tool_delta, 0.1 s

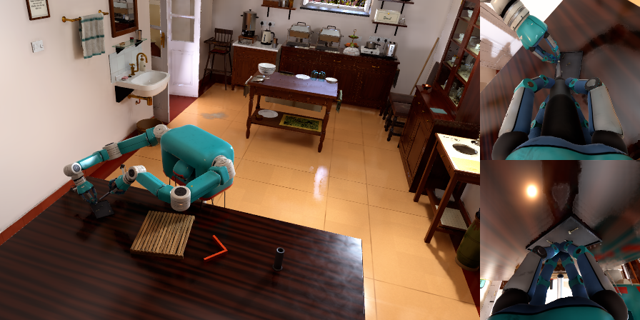R -716 1267 1657, 48 86 -13, 77 -35 54, 0, tips 0 -7 125, 8 0 125, 0 5 125, -6 0 124. L -584 1150 1621, -67 71 22, 23 -8 97, 22, tips 0 20 123, 19 0 122, 0 -16 122, -16 0 122. Base. Camera 2069, 4 49 87, 100 -8 0

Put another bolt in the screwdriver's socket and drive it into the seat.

R500500500500500500500t500506497i490500495m500493495r508500496 L500500499500500500485t499477486i469498479m495529480r530498479 B500500500
